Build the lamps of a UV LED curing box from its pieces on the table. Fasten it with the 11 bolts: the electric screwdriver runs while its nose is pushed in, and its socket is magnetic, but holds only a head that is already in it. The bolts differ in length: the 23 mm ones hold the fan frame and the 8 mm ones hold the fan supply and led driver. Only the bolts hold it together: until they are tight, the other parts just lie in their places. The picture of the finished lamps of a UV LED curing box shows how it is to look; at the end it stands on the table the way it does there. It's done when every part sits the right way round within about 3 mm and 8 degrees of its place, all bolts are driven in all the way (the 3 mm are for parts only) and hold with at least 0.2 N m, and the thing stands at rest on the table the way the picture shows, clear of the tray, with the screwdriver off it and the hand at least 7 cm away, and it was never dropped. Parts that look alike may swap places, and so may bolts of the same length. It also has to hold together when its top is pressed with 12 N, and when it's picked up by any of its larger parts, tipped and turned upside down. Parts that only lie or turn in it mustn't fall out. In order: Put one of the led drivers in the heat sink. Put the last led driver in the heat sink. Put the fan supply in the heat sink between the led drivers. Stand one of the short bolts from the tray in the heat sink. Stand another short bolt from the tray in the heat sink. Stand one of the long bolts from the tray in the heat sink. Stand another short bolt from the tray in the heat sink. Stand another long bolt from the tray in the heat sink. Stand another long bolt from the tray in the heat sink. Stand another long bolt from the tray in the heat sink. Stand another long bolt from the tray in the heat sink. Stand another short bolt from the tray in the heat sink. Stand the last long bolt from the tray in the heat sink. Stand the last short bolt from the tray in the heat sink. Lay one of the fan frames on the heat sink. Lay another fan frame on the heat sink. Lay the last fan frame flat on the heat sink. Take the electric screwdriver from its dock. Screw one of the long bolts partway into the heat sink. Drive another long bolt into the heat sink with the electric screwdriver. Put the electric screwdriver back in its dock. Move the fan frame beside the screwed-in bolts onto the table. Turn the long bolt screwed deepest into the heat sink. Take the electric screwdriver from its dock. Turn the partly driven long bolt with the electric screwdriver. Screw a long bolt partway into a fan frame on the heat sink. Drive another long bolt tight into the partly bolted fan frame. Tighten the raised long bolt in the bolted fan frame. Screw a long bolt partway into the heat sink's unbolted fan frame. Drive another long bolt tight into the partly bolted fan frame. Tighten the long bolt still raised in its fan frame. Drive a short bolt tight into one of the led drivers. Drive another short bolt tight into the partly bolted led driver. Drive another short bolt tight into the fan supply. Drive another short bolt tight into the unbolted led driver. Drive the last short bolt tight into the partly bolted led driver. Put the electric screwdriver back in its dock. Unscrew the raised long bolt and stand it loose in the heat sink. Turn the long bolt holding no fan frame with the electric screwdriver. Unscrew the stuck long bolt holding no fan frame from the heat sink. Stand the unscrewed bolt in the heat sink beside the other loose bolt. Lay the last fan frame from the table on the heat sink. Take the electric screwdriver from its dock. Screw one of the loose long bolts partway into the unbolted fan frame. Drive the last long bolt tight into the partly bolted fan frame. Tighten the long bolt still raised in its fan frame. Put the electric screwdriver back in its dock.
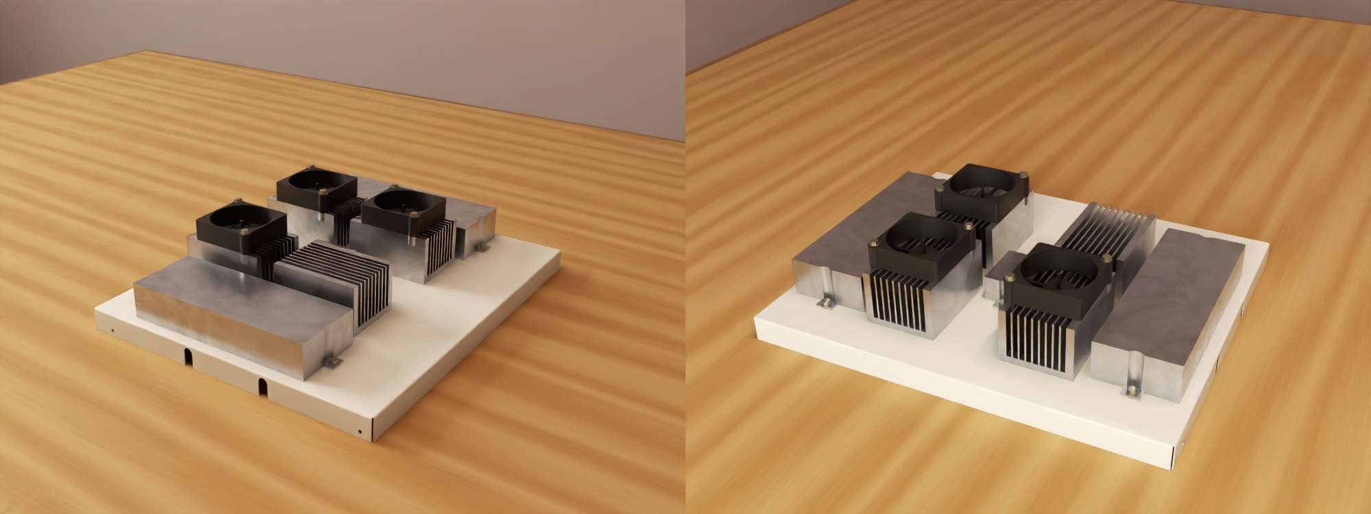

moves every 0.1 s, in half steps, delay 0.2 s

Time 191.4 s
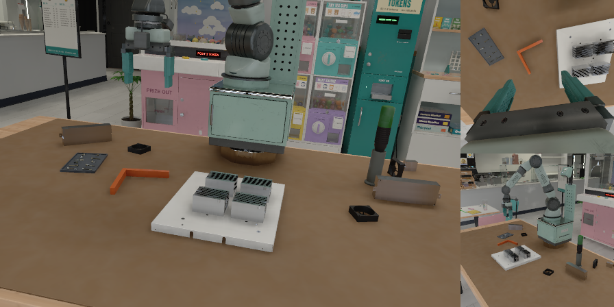C519 R450538482500600500598500480094e490425528

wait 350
R498486501
R495468503500502500460
R471474515500508500460
R442494528500516500460
R422518541500522500460
